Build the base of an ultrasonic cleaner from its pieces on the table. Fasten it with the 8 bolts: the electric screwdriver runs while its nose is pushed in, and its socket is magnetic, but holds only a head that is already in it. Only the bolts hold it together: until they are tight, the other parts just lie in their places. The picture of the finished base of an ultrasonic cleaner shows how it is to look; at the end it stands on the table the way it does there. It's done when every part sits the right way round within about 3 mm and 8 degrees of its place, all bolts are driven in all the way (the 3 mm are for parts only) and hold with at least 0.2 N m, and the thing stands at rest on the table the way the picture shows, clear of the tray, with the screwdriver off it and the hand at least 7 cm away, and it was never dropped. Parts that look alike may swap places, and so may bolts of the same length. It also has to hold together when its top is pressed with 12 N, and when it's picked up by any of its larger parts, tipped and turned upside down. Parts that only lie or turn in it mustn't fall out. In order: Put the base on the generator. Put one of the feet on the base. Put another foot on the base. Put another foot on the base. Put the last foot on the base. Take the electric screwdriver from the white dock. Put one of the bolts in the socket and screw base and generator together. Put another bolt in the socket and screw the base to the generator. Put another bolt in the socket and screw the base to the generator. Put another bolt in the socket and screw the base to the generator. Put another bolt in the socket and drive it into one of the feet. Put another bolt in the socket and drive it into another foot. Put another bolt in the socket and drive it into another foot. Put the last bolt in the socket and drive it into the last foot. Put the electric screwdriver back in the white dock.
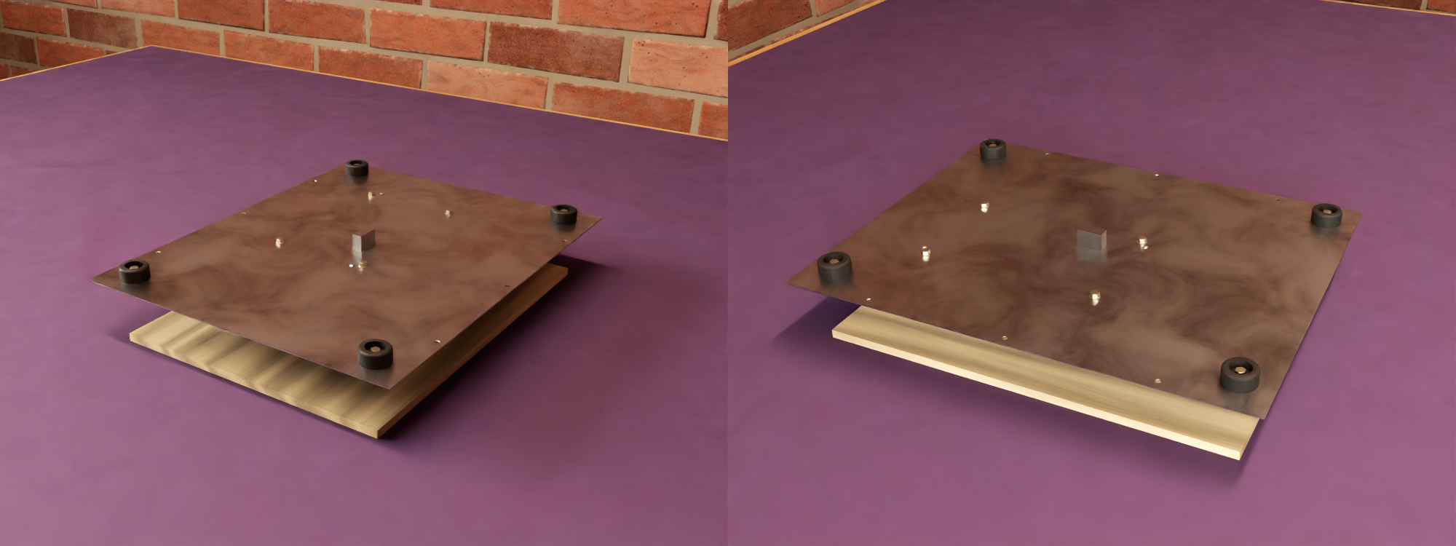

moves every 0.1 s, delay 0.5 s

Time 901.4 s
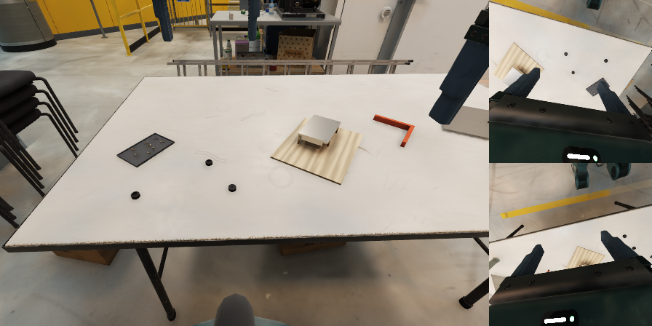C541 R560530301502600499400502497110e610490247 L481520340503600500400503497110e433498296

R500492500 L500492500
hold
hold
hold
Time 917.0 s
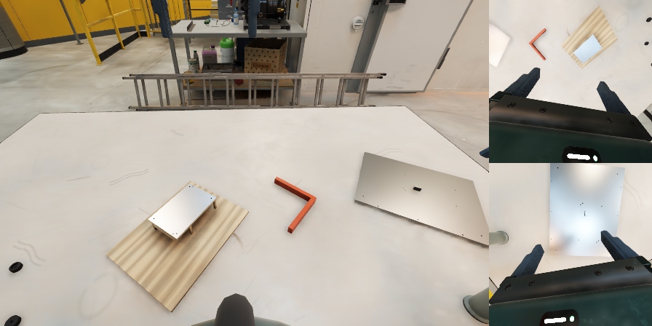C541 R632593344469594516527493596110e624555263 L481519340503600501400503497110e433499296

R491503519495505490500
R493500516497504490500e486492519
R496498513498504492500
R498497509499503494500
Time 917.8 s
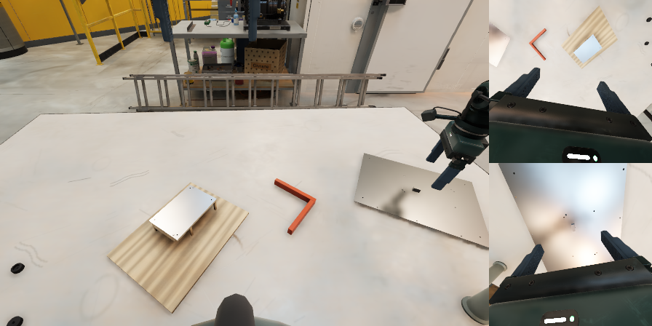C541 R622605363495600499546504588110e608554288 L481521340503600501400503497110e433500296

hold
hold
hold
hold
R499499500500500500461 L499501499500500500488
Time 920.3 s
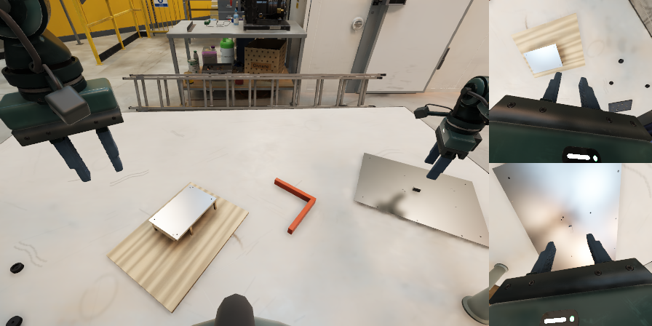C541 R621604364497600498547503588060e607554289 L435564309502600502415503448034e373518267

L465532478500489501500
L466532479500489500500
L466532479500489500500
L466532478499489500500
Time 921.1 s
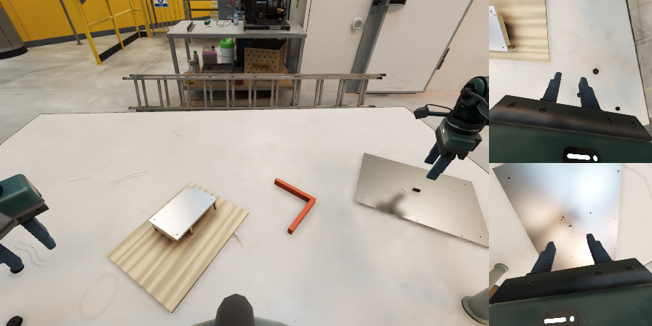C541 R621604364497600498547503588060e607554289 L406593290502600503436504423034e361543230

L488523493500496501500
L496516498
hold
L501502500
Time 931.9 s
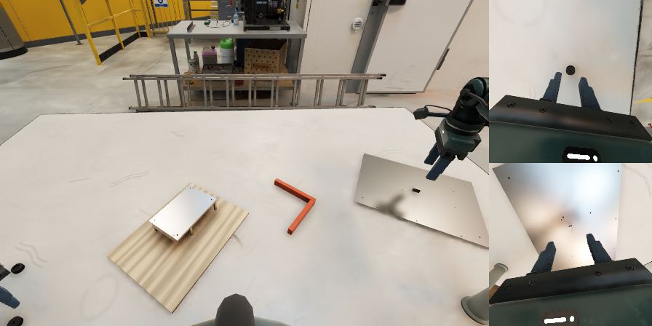C541 R621605364497600498547503588060e607554289 L388616278501600502453503412034e364552211

R500528500
R500525500
R500521500
R500517500
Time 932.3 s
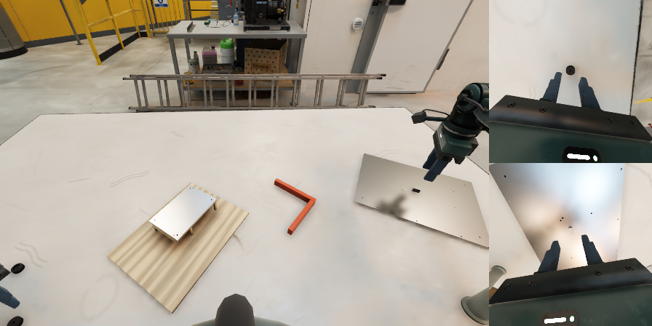C541 R622610364497600498547503588033e607556289 L388616278501600502453503412034e364552211

R500511500
R499507500
hold
hold
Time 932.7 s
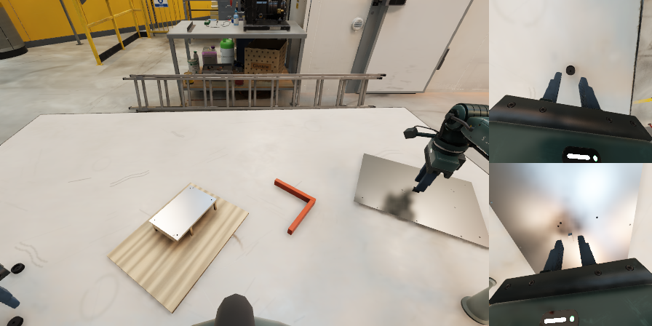C541 R622621364497600498547503588029e604560290 L388616278501600502453503412034e364552211

R501500500500500500471
hold
hold
hold
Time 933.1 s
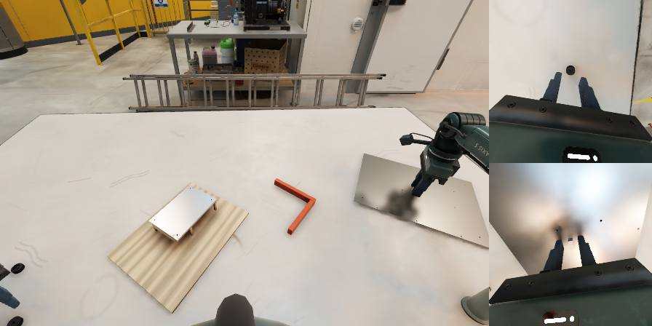C541 R621625364497600498547503588029e604562290 L388616278501600502453503412034e364552211

hold
hold
hold
hold
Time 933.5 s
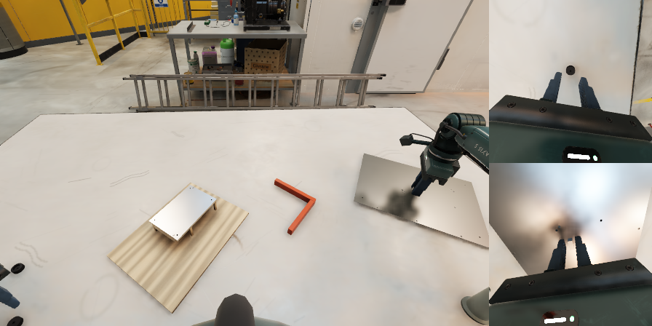C541 R622625364497600498547503588010e604562290 L388616278501600502453503412034e364552211

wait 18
R499498499
R499492499
R500483500500500500500
R500471501
R498464500
R495465499500499500500
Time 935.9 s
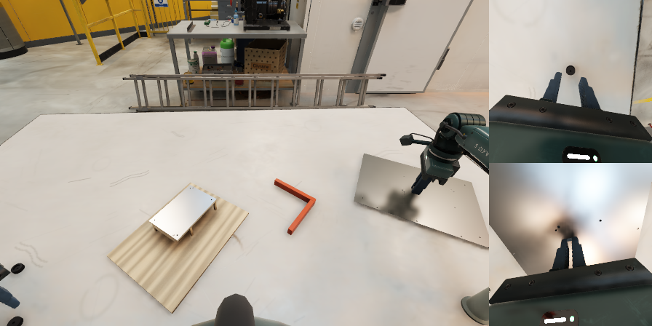C541 R622625364498600498547503588008e604562290 L388616278501600502453502412034e364552210

R487471498500496500500
R476479496500494500500
R466486493500491500500
R457493490500489500500
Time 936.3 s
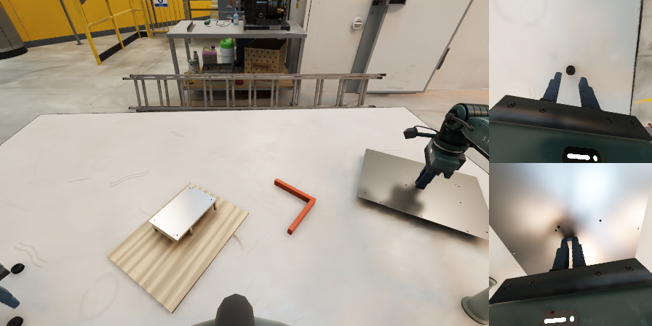C541 R621615364498600498548503588008e606558288 L388616278501600502453502412034e364551210

R451497489500487500500
R449498490500487500500
R449499490500487501500
R449498489500487501500
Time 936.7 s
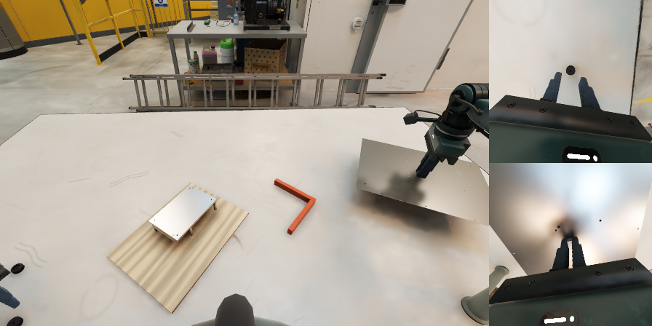C541 R612606362498600498540503592008e610556285 L388616278501600502453502412034e364552210

R448498488500486500500
R448499489500486500500
R449500489499487501500
R449499489499487501500
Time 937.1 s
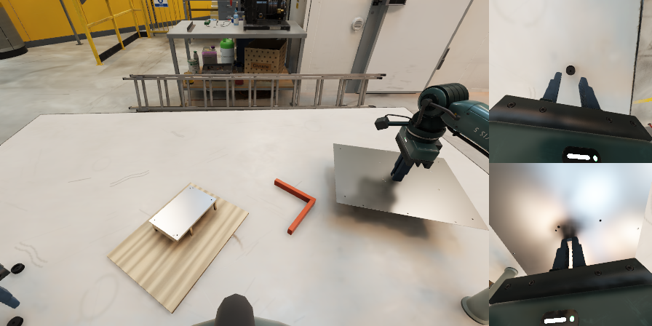C541 R590606357499600498521502598008e611559284 L388616278501600502453502412034e364551210

R448498490500487500500
R449497490500487500500
R448498489500486500500
R448498490500486500500
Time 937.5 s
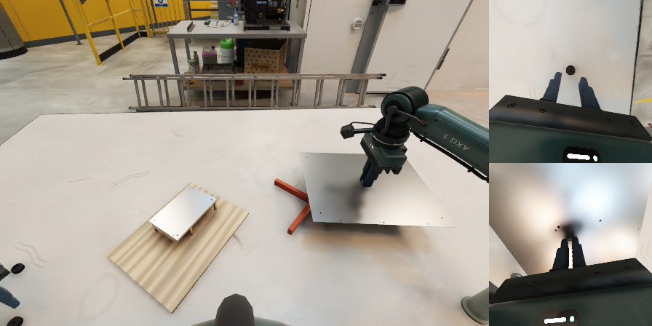C541 R568606352499600497501503600008e607561287 L388616278501600502453502412034e364551210

R448498490500487500500
R449498489500487500500
R448498489500487501500
R448498490500487501500
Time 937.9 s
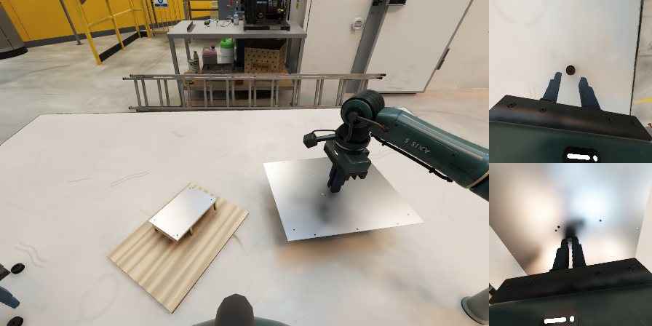C541 R545606347499600497481503598008e598563294 L388616278501600502453502412034e364551210

R449498490501487500500
R450498490501487500500
R450497490500487500500
R449497490500486500500
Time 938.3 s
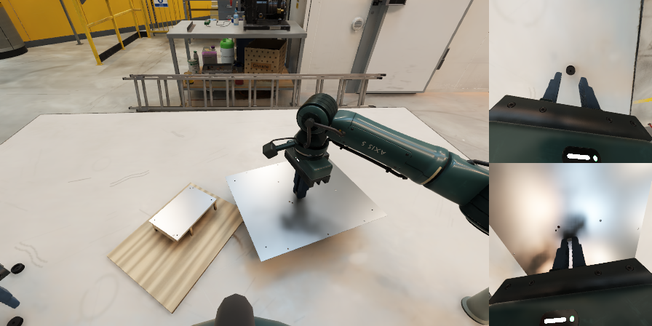C541 R523606343500600497462503592008e585565301 L388616278501600502453502412034e364551210

R449498489500487501500
R449498489500487501500
R450498489500487500500
R449497489501487500500
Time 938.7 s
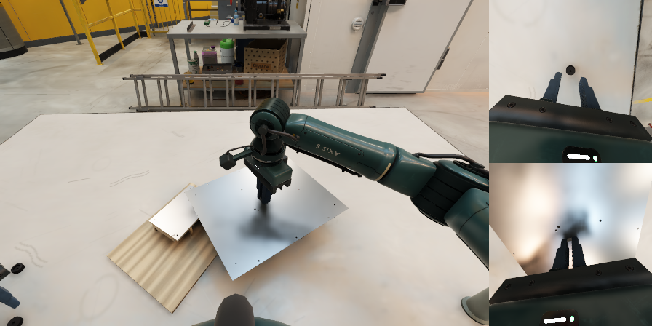C541 R500606338501600497444503583008e569565307 L388616278501600502453502412034e364551210

R450498490501487501500
R456501491500489501500
R466504493500491500500e466500493
R477508496501494500500
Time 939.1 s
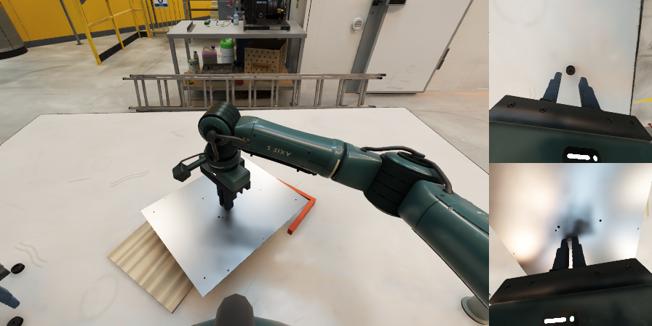C541 R478606333501600497429503570008e550563310 L388616278501600502453502412034e364551210

R488510498501497500500
R496509499
R499506499
R500502500
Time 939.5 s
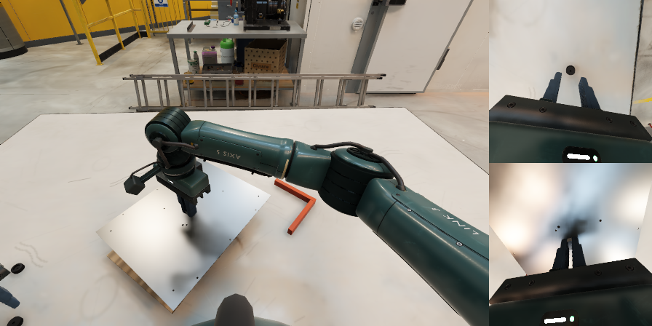C541 R459607329501600497418503557008e532560308 L388616278501600502453502412034e364552210

hold
hold
hold
hold
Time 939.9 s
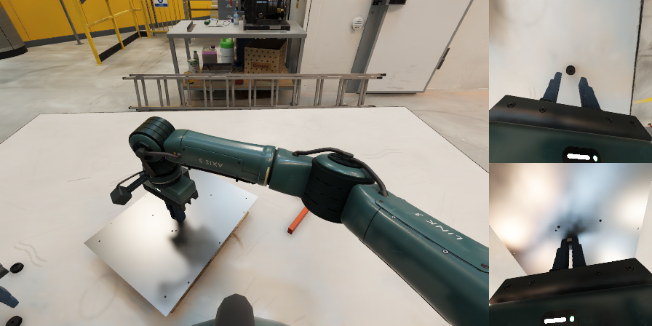C541 R456611328501600498416502554008e529562306 L388616278501600502453502412034e364552210

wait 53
R500499500
R500501500
R500503499
R500504499
R500504500
R500504500
R500504500
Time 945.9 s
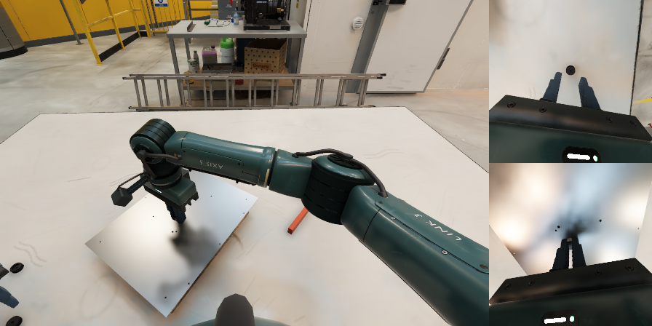C541 R456611329501600498416502555008e529562306 L388616278501600502453502412034e364552210

R500504499
R500503499
R499502500
hold
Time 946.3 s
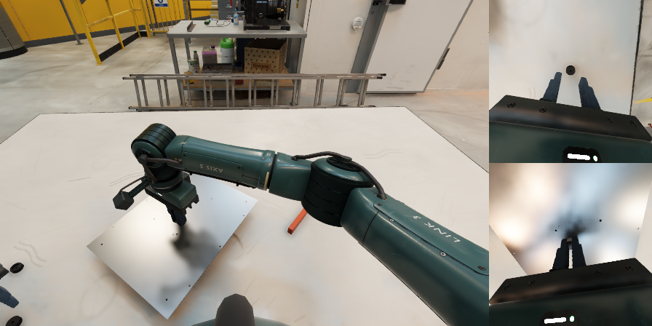C541 R456614329501600498416502555008e529563306 L388616278501600502453502412034e364552210

R500501499
hold
R501501498
hold
R501501499
R501501500
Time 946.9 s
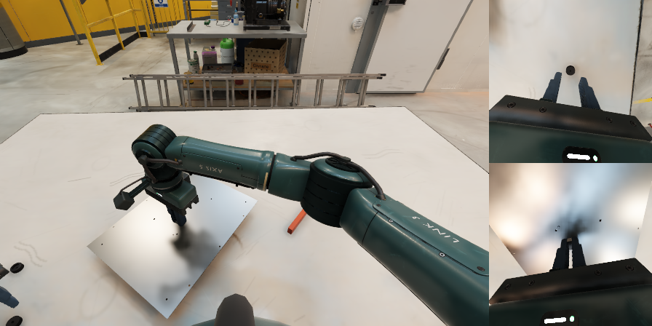C541 R456614329501600498416502555008e529563306 L388616278501600502453503412034e364552210

R500501501500501500500
hold
R500500500
R500501499
R500500498500500500500
hold
R500501499
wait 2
R500500499
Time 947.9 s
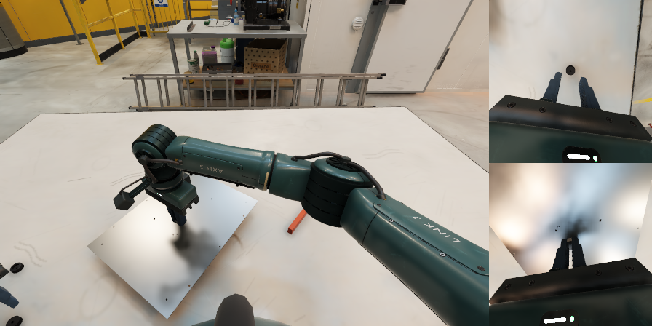C541 R456614329501600498416502555008e529563306 L388616278501600502453503412034e364552210

hold
hold
hold
hold
Re503470508
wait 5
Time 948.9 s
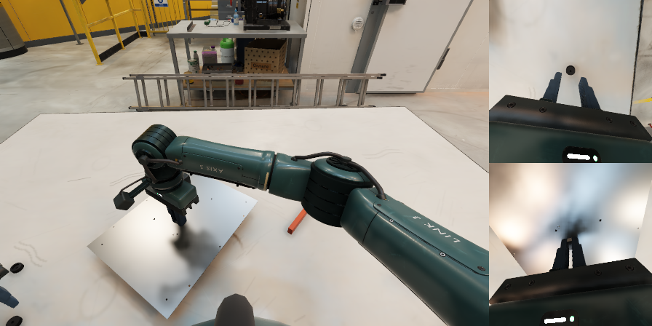C541 R456614329501600498416502555008e529558307 L388616278501600502453503412034e364552210

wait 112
R500502500500500500518 L500500500500500500503
L500504500
R501500500 L500509500500500500495
L500515499e498492504
L501519499
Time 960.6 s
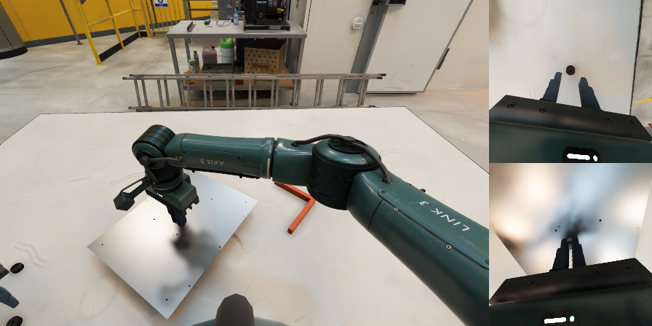C541 R456614329501600498416502555008e530556308 L388616278501600502453502412034e364552210

L501519500e497490508
R499500500500500500503 L500516500
R499497500 L500511500
R500492500500500500505 L500507500e498496504
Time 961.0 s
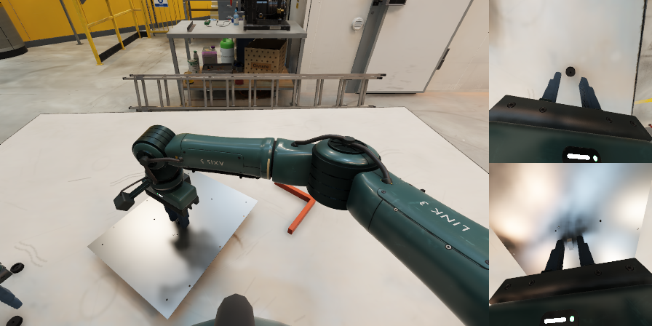C541 R456614329501600498416502555026e530556308 L388620278501600502453502412031e364550211

R500482500
R500476500
R500477500
R500483500
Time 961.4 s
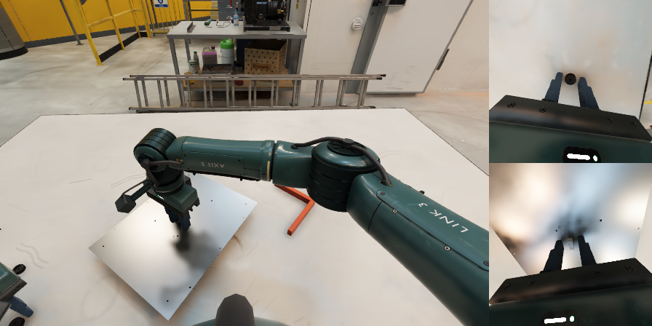C541 R456615329501600498416502555029e529556308 L388628278501600502453502412031e363549215

R500491500
hold
hold
hold
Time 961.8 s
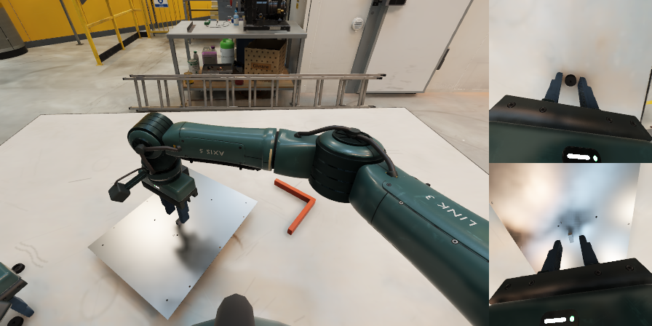C541 R456606329501600498416502555034e530552309 L388627278501600502453503412031e362547216

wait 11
L500499500
L500496500
hold
L500498500500500500478
hold
hold
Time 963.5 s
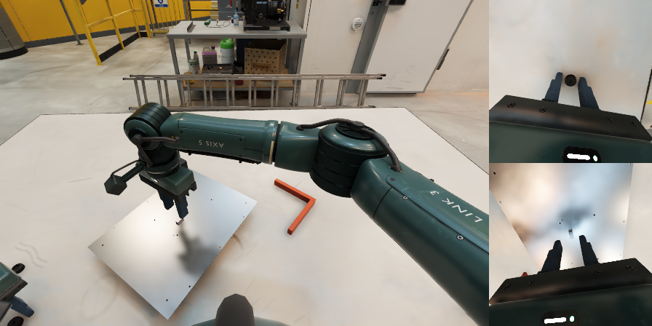C541 R456604328501600498416502555034e530550309 L388627278501600502453503412031e362547215

hold
hold
hold
R500500500499501501503
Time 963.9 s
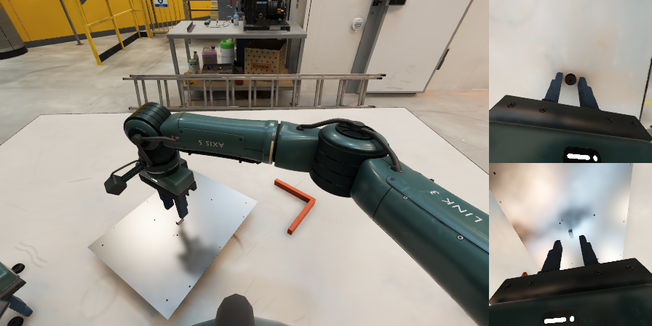C541 R456604328501600498416502555034e530550309 L388626278501600502453502412022e362547215

R503498500496504504500
R506497499491507507489 L500499500
R509494498486512512500 L500494500
R511492498482516516500 L500487500500500499500
R513490499481517519500 L502479502500499498500
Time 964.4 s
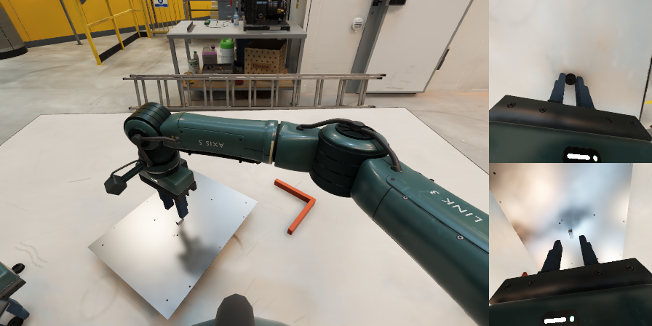C541 R456604328501600497417502555037e530551309 L388626278501600502453503412020e362547215

R512489499482517520500 L505473505498498495500
R511489500483517521500 L511472511496496490500
R510489501484517522500 L517473518494494484500
R507488502486517523500 L523474525492493478500
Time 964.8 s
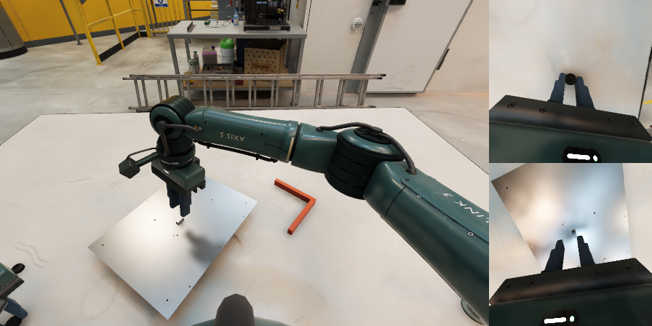C541 R460601328482596480427501568026e541555311 L388623278502600503453503412020e363547213

R502486503488517524500 L528474530491491474500
R496484503490517525500 L530474532490490473500
R491483504491517526500 L530473534491489472500
R486483505493516526500 L530474535492489471500
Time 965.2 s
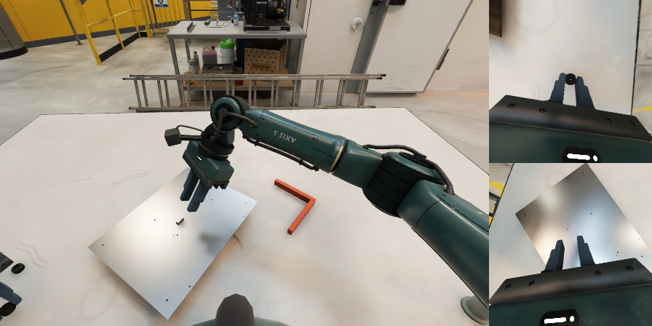C541 R465596329447578466447500585026e560567308 L393612283516599498459505409020e362547217

R483484504494515525500 L530476536494490470500
R481486503495513522500 L530478537495490470500
R479488503496511519500 L529479538496489470500
R475491502497507516500 L529479539497489470500
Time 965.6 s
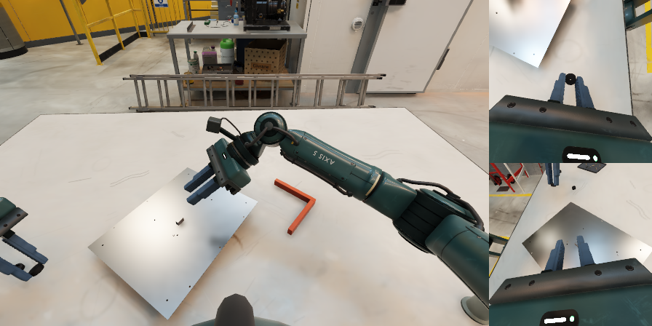C541 R465589330416547474470499595026e571580300 L405600297553584490475504403020e360542234

R474494500498504514500 L528480537498490471500
R477497499499502510500 L528483531499491475500
R483498499500500506500 L528487524499493478500
R491498500500500503500 L529491515499496482500e507507517
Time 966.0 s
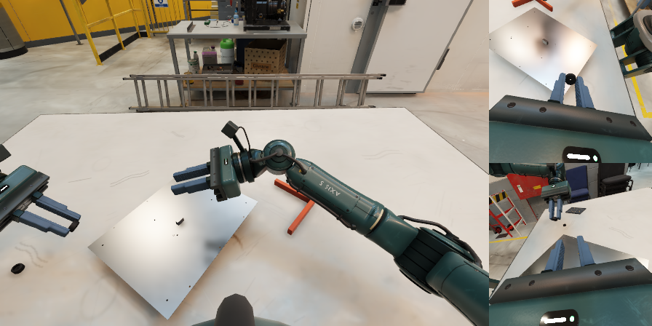C541 R457583332402515490490500599026e569593291 L418590313585552494491503400020e362541248

L528494507500498486500
R500500499 L524496503500499491500
L517498501500500494500
L509499500
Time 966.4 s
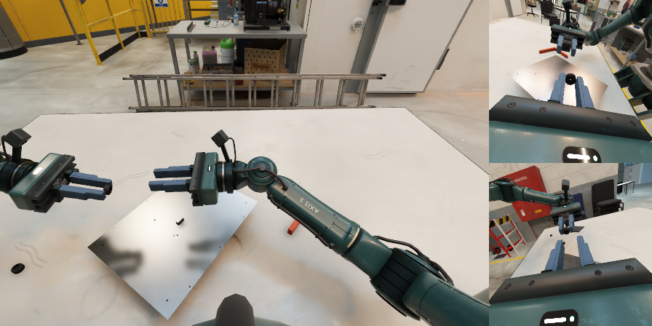C541 R448581332400499493493501600026e559598288 L430583326599516505505501400019e366545259

hold
hold
hold
hold
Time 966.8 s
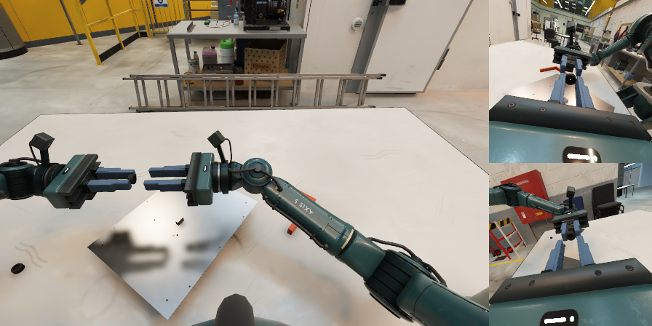C541 R447581332400498494493501600026e559599287 L440581329600501507507500400019e368547264

hold
hold
hold
hold
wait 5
